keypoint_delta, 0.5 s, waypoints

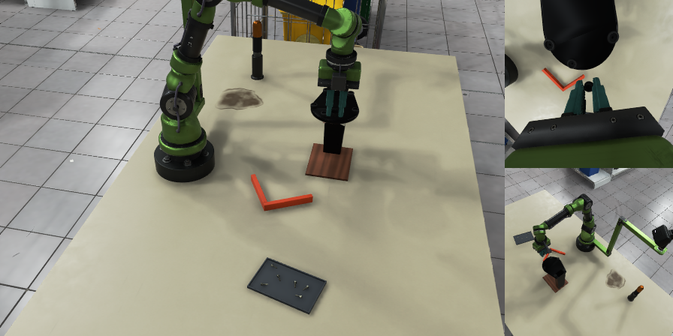R 198 658 1087, -1 100 0, 99 1 -16, 18. Camera 898, 0 61 79, 100 1 0

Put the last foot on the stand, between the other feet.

R522509532506501500497501502
